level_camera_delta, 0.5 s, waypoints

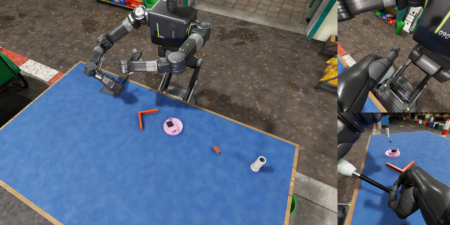R -322 959 918, 57 77 28, 56 -11 -82, 0, tips 18 38 106, 19 51 108, 7 44 68, -10 41 60, -21 40 54. L -167 877 1038, 70 64 33, 49 -9 -87, 0, tips 67 -95 78, 21 -47 87, 5 -43 83, -11 -37 76, -29 -43 72. Base. Camera 1065, -1 81 59, 100 1 0

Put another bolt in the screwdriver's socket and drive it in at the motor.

R500500500500500500500t500501499i500499499m500500502r500500502l500500502 L504495505499499501500t497499501i500501495m500500494r500498495l500500498 B500500500
